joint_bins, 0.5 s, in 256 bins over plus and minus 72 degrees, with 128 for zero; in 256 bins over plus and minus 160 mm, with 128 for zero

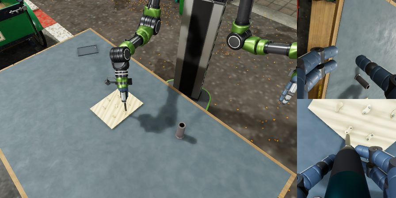R joints -2 17 86 20 -67 150, 636 -165 150, 2 1 -100, -87 -50 -2, 21, tips 0 -20 144, 12 20 146, -12 17 146. L joints 68 1 112 70 -86 114, 400 542 257, 54 -8 -84, 82 -15 55, 26, tips 0 22 146, 12 -21 147, -12 -21 147. Torso joints 698. Base. Camera 1194 251 992, -56 -28 -78, -44 90 0

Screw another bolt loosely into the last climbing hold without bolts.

129 129 125 129 130 126 13 128 128 128 128 128 128 128 128 128 128 128 128 128 128 128 52 128 128 128 128 128 128 128 128 128 128 128 128 128
